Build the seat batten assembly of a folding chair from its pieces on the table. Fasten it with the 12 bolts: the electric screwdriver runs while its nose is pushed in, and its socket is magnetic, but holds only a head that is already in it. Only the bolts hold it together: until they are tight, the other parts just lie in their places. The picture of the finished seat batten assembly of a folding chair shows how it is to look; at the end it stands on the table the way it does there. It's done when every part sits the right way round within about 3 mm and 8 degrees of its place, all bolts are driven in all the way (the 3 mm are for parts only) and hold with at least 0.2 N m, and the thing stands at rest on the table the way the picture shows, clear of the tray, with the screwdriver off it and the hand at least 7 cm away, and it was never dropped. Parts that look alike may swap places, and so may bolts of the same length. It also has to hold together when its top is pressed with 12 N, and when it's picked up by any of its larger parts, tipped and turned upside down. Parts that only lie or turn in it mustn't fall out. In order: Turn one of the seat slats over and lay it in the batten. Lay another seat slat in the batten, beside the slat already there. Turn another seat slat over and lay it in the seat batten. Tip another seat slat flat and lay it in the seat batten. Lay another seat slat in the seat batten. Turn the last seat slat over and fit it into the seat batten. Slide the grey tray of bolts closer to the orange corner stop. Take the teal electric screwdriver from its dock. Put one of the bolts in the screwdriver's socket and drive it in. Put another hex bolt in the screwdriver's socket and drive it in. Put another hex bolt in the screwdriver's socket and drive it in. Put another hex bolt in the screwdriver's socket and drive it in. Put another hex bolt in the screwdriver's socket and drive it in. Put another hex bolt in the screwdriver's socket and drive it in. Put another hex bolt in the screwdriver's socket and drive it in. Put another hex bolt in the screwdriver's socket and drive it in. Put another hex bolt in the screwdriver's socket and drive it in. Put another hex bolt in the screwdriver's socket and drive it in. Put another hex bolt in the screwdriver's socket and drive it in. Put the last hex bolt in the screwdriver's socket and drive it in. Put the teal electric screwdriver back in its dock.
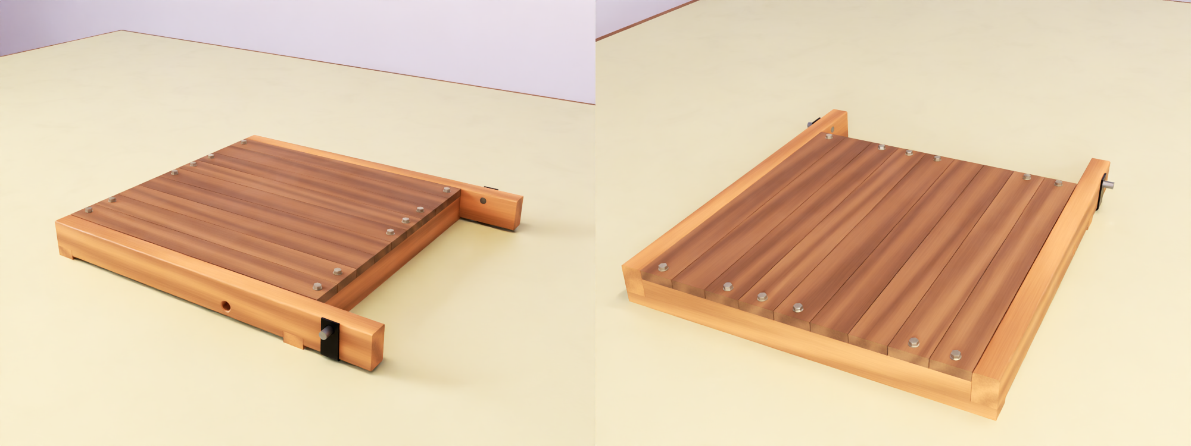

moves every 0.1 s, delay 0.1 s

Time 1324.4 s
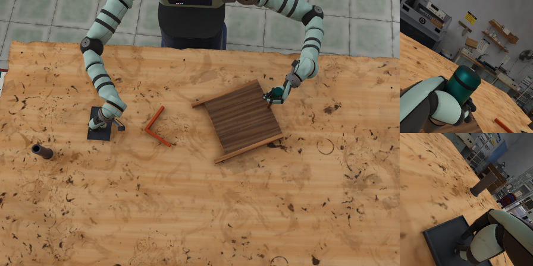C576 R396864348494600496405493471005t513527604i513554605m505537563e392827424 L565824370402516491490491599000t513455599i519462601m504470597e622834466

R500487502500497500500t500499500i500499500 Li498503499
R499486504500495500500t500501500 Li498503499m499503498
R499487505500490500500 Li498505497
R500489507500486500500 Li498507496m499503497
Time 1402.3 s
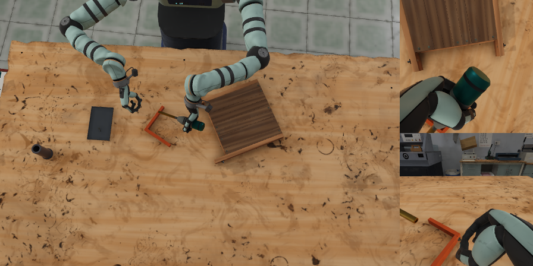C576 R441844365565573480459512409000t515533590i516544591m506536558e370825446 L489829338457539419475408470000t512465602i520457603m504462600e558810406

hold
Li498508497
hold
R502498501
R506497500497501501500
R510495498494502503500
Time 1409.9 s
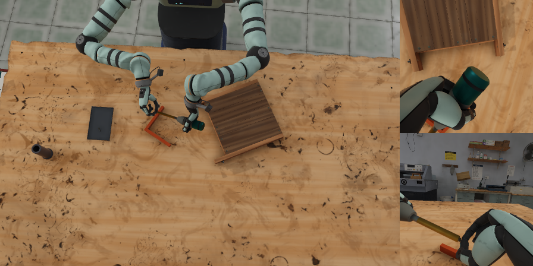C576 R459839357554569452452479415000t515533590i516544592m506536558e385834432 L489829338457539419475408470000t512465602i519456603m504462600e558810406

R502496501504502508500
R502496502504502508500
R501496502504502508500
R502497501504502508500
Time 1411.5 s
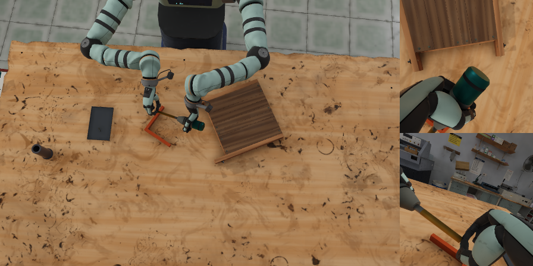C576 R459838358535584459452478415000t515533590i516544592m506536558e389828426 L489829338457539419475408469000t512465602i519456603m504462600e558810406

R490501506495497491500 Li499508497
R490502505496498492500i500498499 Li499508497
R493501504497499495500
Rt500501500 Li498506498
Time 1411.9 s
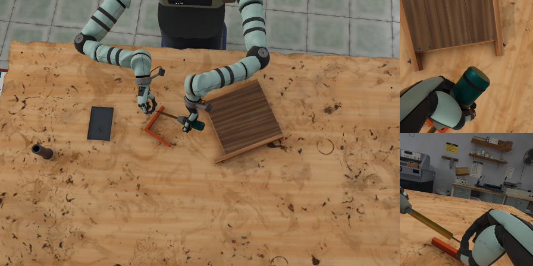C576 R455840359547576454452479415000t515534590i516543591m506536558e383832433 L489829338457539419475408470000t512465602i520457603m504462600e558810406

R500498502500500499500
hold
Li498507497
hold
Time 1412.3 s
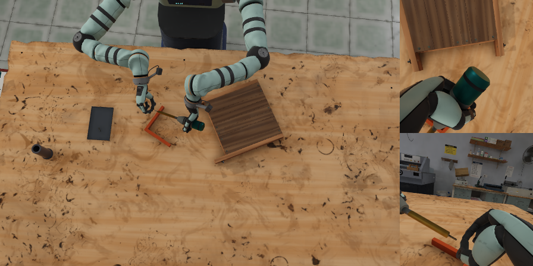C576 R454840360548575454452479415000t515534590i516543591m506536558e382832433 L489829338457539419475408470000t512465602i519457603m504462600e558810406

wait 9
Lt495484492i499507498
hold
Li498507498
Lt495484493i498506498
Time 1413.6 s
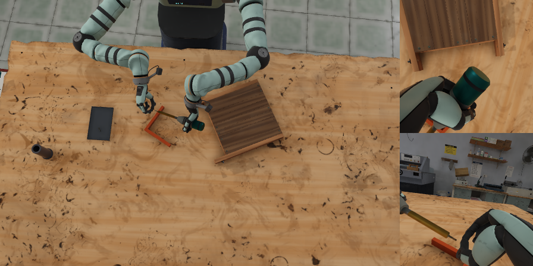C576 R454840360548575454452479415000t515534590i516543591m506536558e382832433 L489829338457539419475408470000t512465602i520456603m504462600e558810406

hold
Li498508497
hold
hold
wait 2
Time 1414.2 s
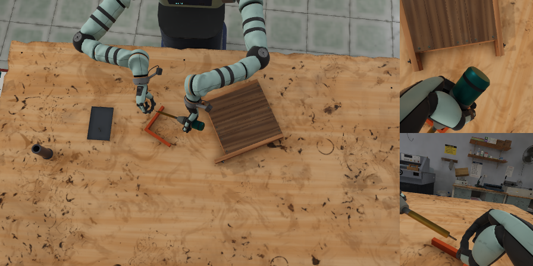C576 R454840360548575454452479415000t515534590i516543591m506536558e382832433 L489829338457539419475408470000t512465602i520456603m504462600e558810406

hold
hold
hold
hold
hold
hold
hold
Lm499512490
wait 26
Li498509496
hold
Li498508497
Li498506498
hold
hold
Li498507497
hold
hold
hold
hold
hold
hold
hold
hold
hold
hold
hold
hold
hold
hold
hold
hold
R499499502 L502497501
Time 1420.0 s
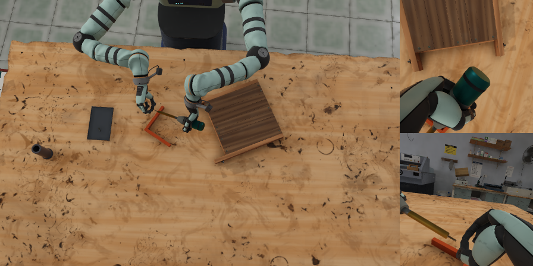C576 R454840360548575454452479415000t515534590i516543591m506536558e382832433 L489829338457539419475408470000t512465602i520457603m504462600e558810406

R495500503 L506496500
R489501505 L513495498499501500500
R482504506501501501500 L521495497497504500500
R474507505503503503500 L529495498496508499500
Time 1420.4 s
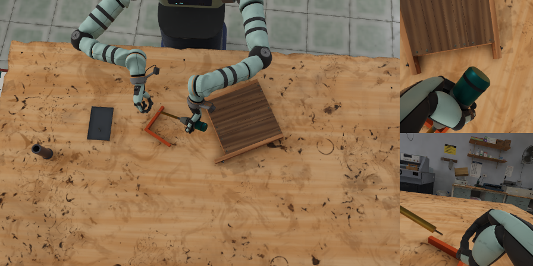C576 R449841361547575454451479415000t515534590i516543591m506536558e378831437 L494828336454537419474407472000t512465602i520457603m504462600e562810406

R468509503506504505500t500499500i500501500m500500501 L535494499494511499500
R464510500509506506500t500496500i499505500m500500502 L538494500492514499500
R462510495512508508500t500495500i499507500m500499503 L540494500491516499500
R461510491513509509500m500500502 L540494500491516499500
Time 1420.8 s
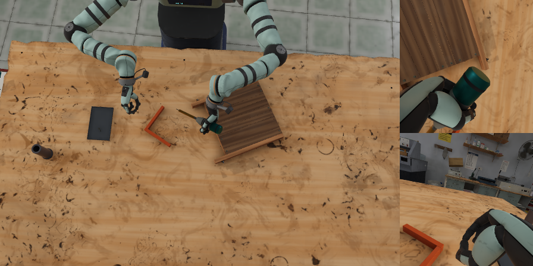C576 R433847361536585461446486417000t515531590i515547591m506536560e373827442 L510826336439529426468406489000t512465602i520457603m504462600e580814412

R460509489513509509500m500500502 L539495500491516498500
R460509488513509509500 L539495501491517498500
R461510488513510510500 L539494501491517499500
R461511489513510510500 L539494502491516499500
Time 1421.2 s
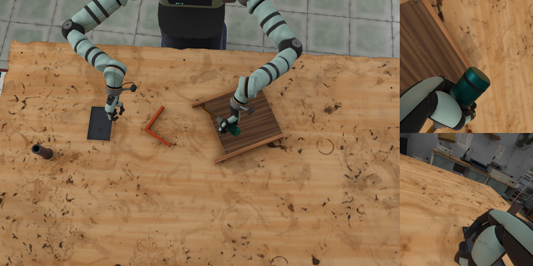C576 R414852356520595476436494424001t515529590i515550591m506536562e373823441 L526824336422521441466406511000t512465602i520457603m504462600e594817420

R461511489513509509500 L539495502490516498500
R463511490512509509500 L538495501490517498500
R469509491510508508500 L538495500491517499500
R475507493508506507500 L537495500491516499500
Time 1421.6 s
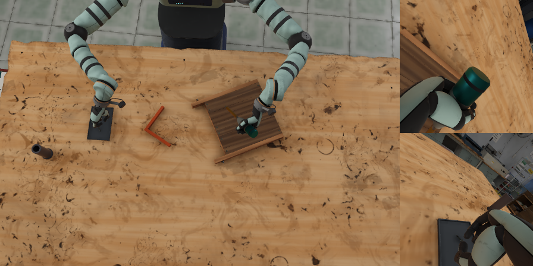C576 R398858352506600493427500432001t515529590i515550591m506536562e377823436 L543823336410515459470410533000t512465602i520457603m504462600e603818428

R484504496505504505500 L537494501490516498500
R491501499503502503500 L537493501490517498500
L536494501491517498500
L534495502491516498500
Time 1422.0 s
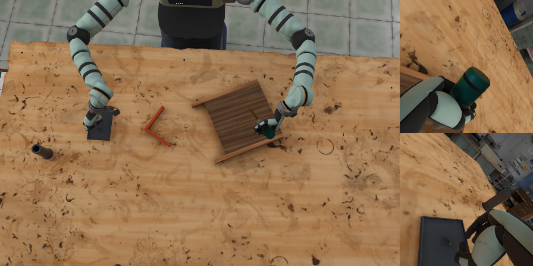C576 R393859351501600499424500435001t515529590i515550591m506536562e379823434 L560821336403513481479417551000t512465602i520457603m504462600e604817429

L530498502491515498500
L525502502492513498500
R500499501 L518507502494509499500
L512509502496506499500
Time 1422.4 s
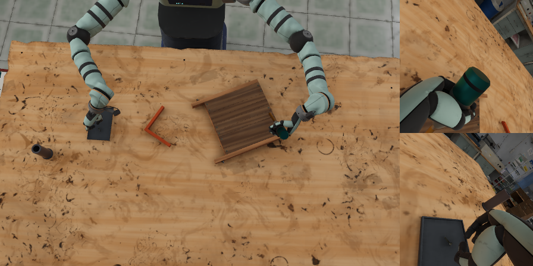C576 R393859350501600499424500435001t515529590i515550591m506536562e379823434 L572823337401512499490424564000t512465602i520457603m504462600e601815426

L505510502
L501508502
L500504502
hold
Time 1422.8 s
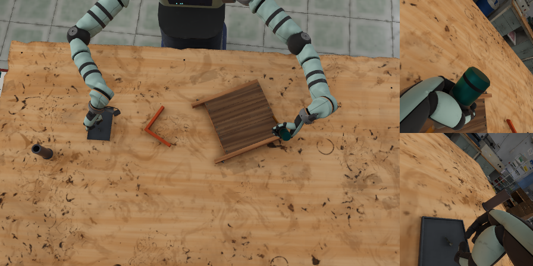C576 R393859350501600499424500435001t515529590i515550591m506536562e379823434 L574827337401513501491425565000t512465602i520457603m504462600e600816425

hold
hold
hold
hold
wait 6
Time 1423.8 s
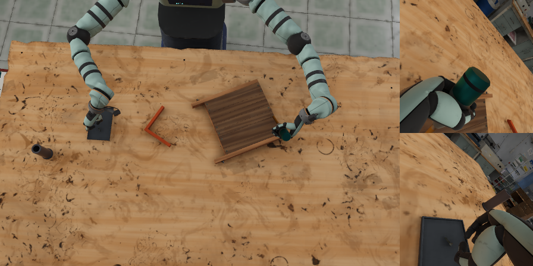C576 R393859350501600499424500435001t515529590i515550591m506536562e379823434 L574827337401513501491425565000t512465602i520457603m504462600e600816425

hold
hold
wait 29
R500500500 L498498503
R503505497 L498500505
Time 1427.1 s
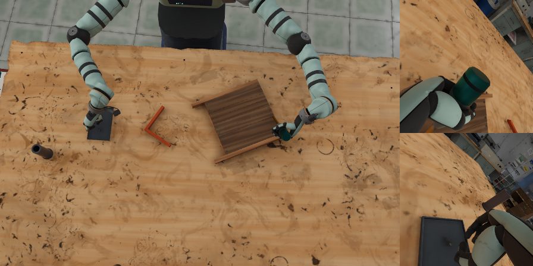C576 R393860350501600499424500435001t515529590i515550591m506536562e379823434 L574827337401513501491425565000t512465602i520457603m504462600e600817425

R505511496 L498501507
R504514496e508506493 L498501507
R503513497 L497501507
R501509500 L497501506
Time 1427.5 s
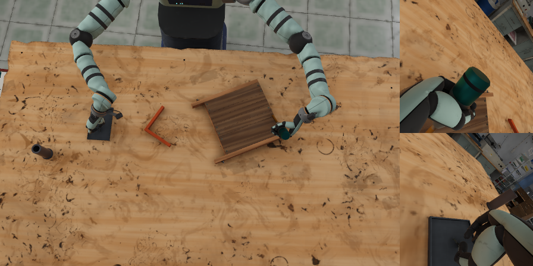C576 R395865348501600499424500435001t515529590i515550591m506536562e382825432 L573829339401513501491425565000t512465602i520457603m504462600e603819428

R500506502 L499501505
R499504502 L499500505
R499502501t500505500i500496500 L499500504
hold
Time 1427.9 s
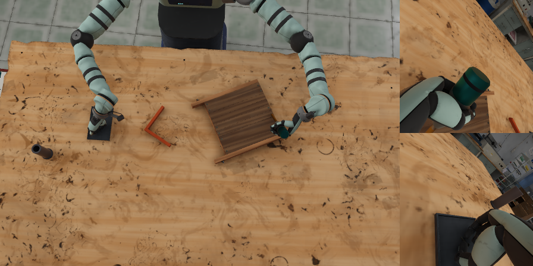C576 R395868348501600499424500435000t515530590i515549591m506536562e382826432 L573830340401513501491425565000t512465602i520457603m504462600e604819429

Ri500496501 L499500503
Rt500503501i500496501
Rt500503500i500496500
Rt500499500i500500499 L499499502500500500500
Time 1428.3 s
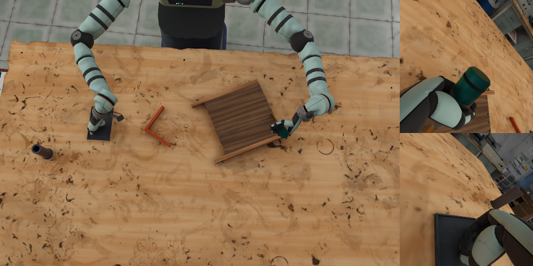C576 R395868348501600498424500435000t515534591i516545592m506536562e382826432 L573830340401514501491425565000t512465602i520457603m504462600e604819429

R500500501t500500498i500500499m500501499
R500499501t500500499m500500498
Rt500501499i500499500
Rm500500498
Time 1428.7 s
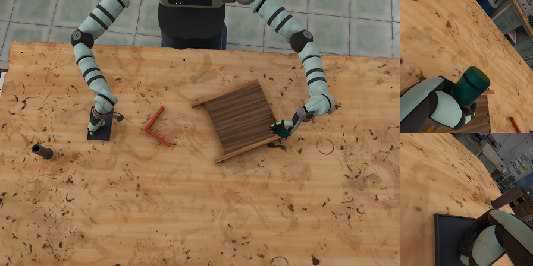C576 R395868348501600499424500435000t514534590i516545590m506536561e382826432 L573830340401514502491425565000t512465602i520457603m504462600e604819429

hold
R500498501m500500498
hold
Rt501501500i500499500
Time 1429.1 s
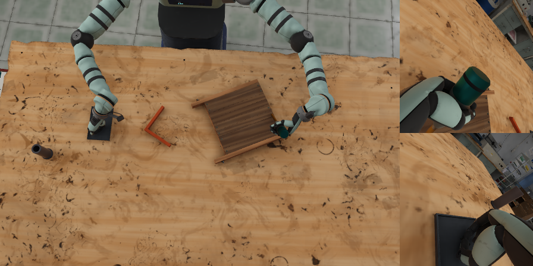C576 R395868348501600499424500435000t514534589i516545591m506536559e382826432 L573830340401514502491425565000t512465602i520457603m504462600e604819429

hold
hold
hold
hold
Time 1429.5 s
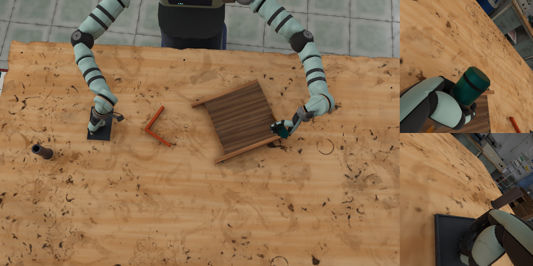C576 R395868348501600499424500435000t515534590i516545591m506536558e382826432 L573830340401514502491425565000t512465602i520457603m504462600e604819429

Rt500501500
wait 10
Lm499512491
hold
Li497507498
hold
Li498508497
L499499502500500500500i498510496
hold
Li498508497
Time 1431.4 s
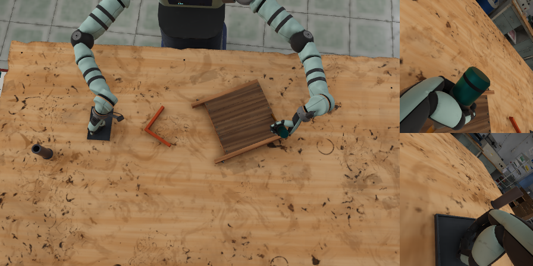C576 R395868348501600499424500435000t515534590i516545591m506536558e382826432 L573830340401514502491425566000t512465602i519457603m504463600e604819429

Li498509496
L500499503
hold
Li499508497
Lt495483492
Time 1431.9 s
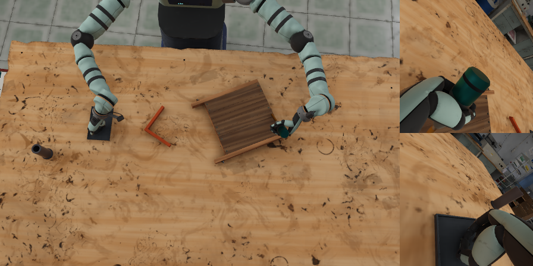C576 R395868348501600499424500435000t515534590i516545591m506536558e382826432 L573830340401514502491425566000t512465602i520457603m504463600e604819429

hold
Li498507497
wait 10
L499498504498500500500
L499495509494500499500
L499492513490499499500
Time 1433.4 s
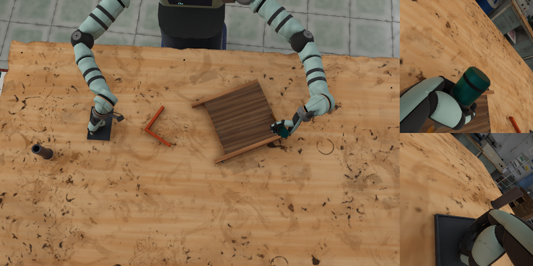C576 R395868347501600499424500435000t515534590i516545591m506536558e382826432 L573830341401514502491427567000t512465602i520458603m504463600e606820431

L499490517486499499500
L498489520484500499500
L498490522483500499500
L499492523483500499500
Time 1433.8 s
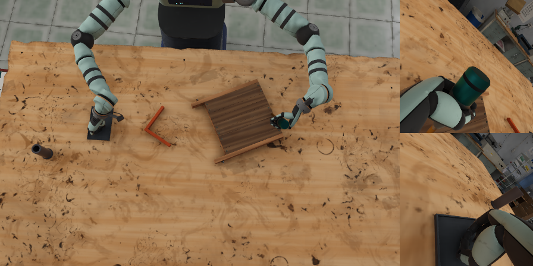C576 R395868348501600499424500435000t515534590i516545591m506536558e382826432 L572826348401516498489443582000t512465602i520458603m504463600e614823443

L498493523484501499500
L497495523484501499500
L498497524483500499500e507520525
L498496523484500500500
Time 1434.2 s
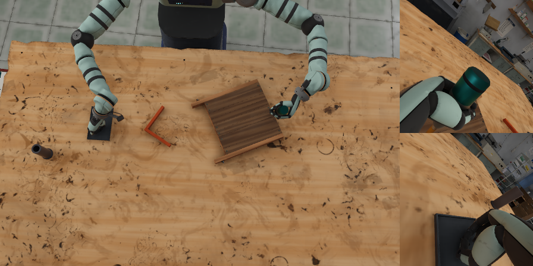C576 R395868348501600499424500435000t515534590i516545591m506536558e382826432 L571824357402517494488466593000t512465602i520458603m504463600e620829455

L498497518487501500500
Ri501498499 L498499513491501499500
L499499508495500499500
Ri500498499 L499499504498500500500
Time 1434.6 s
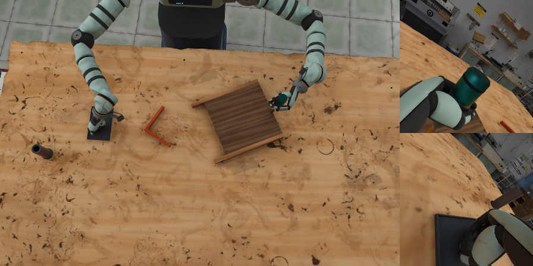C576 R395868348501600499424500435000t515534590i516545591m506536558e382826432 L571823364402517491488482598000t512465602i520458603m504463600e621834462

L500498502
hold
hold
hold
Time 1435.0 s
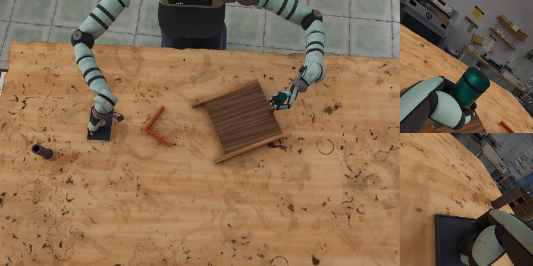C576 R395868348501600499424500435000t515534590i516545591m506536558e382826432 L571824364402516491488483598000t512465602i520458603m504463600e621834462

hold
hold
hold
hold
hold
hold
Lt496483493
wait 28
Li497507498
hold
R500498502 L499498502
R500496502 L499500502i498510496
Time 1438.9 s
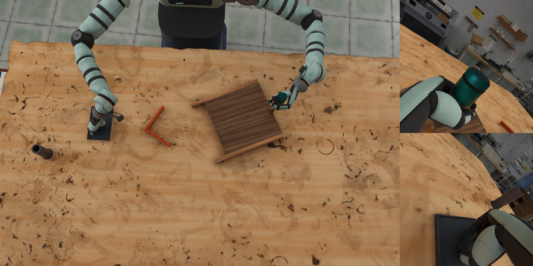C576 R395868348501600499424500435000t515534590i516545591m506536558e382826432 L571824364402516491488483598000t512465602i519456604m504463600e621834462

R500493502 L499502501
R502492506 L499504501
R505493512 L500504501t495483492i498509496
R509496520 L500504501m499511491
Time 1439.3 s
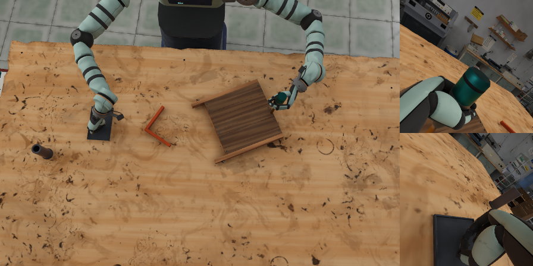C576 R396866349501600499424500435000t515534590i516545591m506536558e381825433 L571824364402517491488484598000t512465602i520457604m504463600e620835462

R511498526
R513498528 Li498507497
R514498529 L500503500
R514498528
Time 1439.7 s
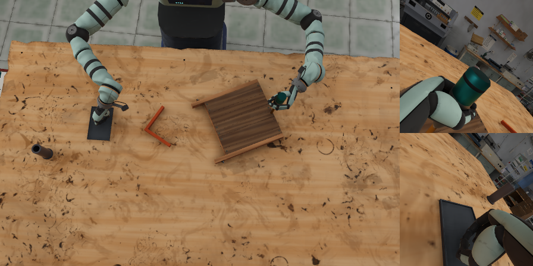C576 R401865361501600498424499435000t515534590i516545591m506536558e375824438 L571825365402517491488484598000t512465602i520458603m504463600e620835462

R514499527 L501503501
R514499527
R514499528 L500503501
R515499529
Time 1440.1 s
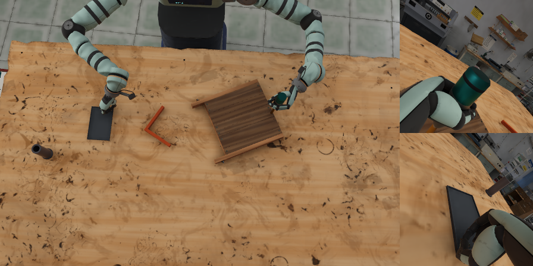C576 R407866373501600498424499435000t515534590i516545591m506536558e372822442 L571825365402517491488484598000t512465602i520458603m504463600e620835462

R514498529 L500503501
R513498526
R511500522 L500503501
R506504513 L500504501
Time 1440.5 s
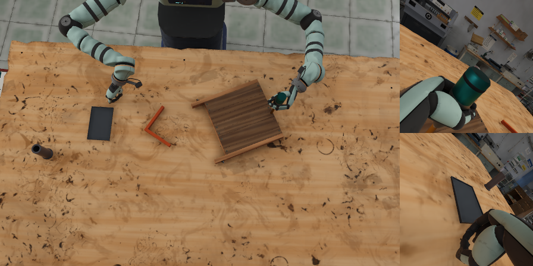C576 R413866384501600498424499435000t515534590i516545591m506536558e370820444 L571825365402517491488484598000t512465602i520458603m504463600e620835462

R502506505
R500506502 L500504500
R500504501i500499499
R500501500t500501500i500499500
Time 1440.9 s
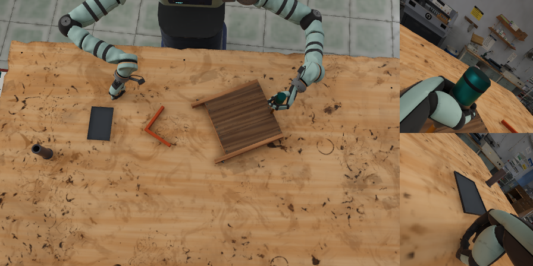C576 R414869387501600499424500435000t515534590i516545591m506536558e370821444 L571826365402517491488484598000t512465602i520458603m504463600e620835462

Rt500499500i500501500
Rt500498500
Rt500497500i500502500
Rt500497500i499503500
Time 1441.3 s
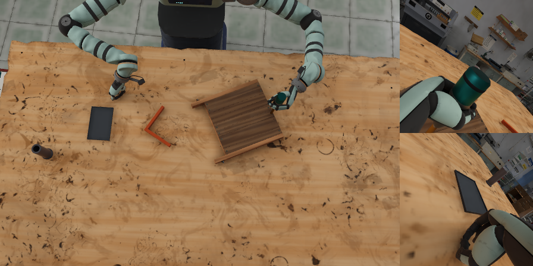C576 R414869387501600499424500435000t515533590i516545591m506536558e370821444 L571826365402517491488484598000t512465602i520458603m504463600e620835462

Rt500495500i499507500m500500501
Ri499508501m500500502
Ri499507501
Ri499505501m499500503
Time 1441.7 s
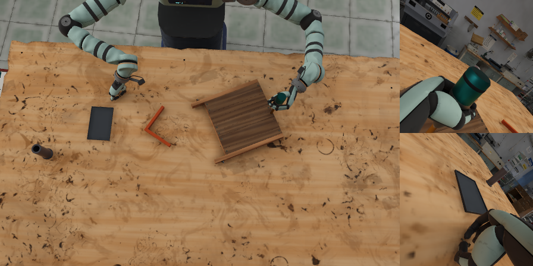C576 R414869387501600499424500435003t515528590i515552591m506536559e370821444 L571826365402517491488484598000t512465602i520458603m504463600e620835462

hold
R500496501 L500503501
R500493500i500501501
R500490499500498500500t500499501i500498501 L501503501
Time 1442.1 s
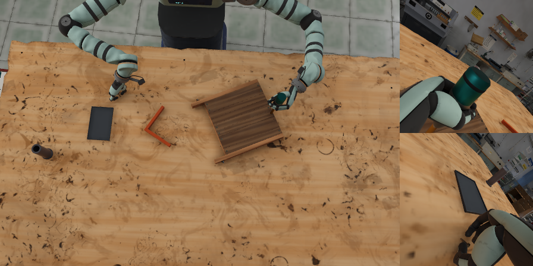C576 R414868387501600499424500435006t515527590i514556592m505536562e370820444 L571826365402517491488484598000t512465602i520458603m504463600e620836462

R500488499500496500500i500498500
R500488496500492500500 L500503501
R501488493500488500500t500499500
R500491492500485500500
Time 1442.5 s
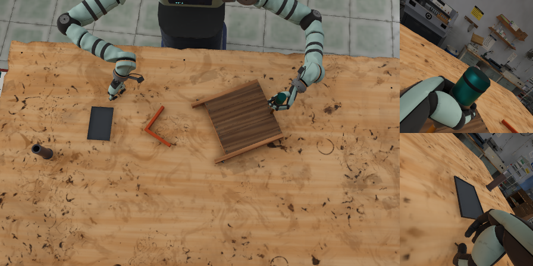C576 R414864385501600499431500428006t515526591i515554592m505536562e369819446 L571826365402517491488484598000t512465602i520458603m504463600e620836462

R500493491500483500500i500499500 L500503501
R500494490499482500500 L500503501
R501494490499482500500
R500494490500482500500 Li498507498
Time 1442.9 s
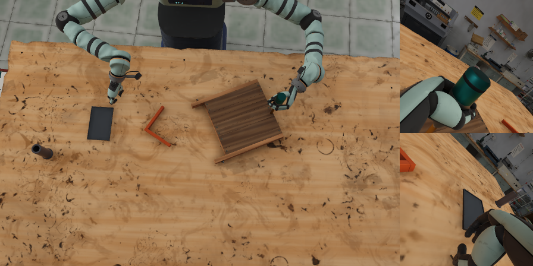C576 R413861381501600499452499412007t515525591i515554592m505536562e367820449 L571826365402517491488484598000t512465602i520458603m504463600e620836462

R499493490500481499500 L500504501
R500494491500481499500
R500494491500482500500 Li497509496
R500494490499482500500 L501502500t497481491i497509496m500506498
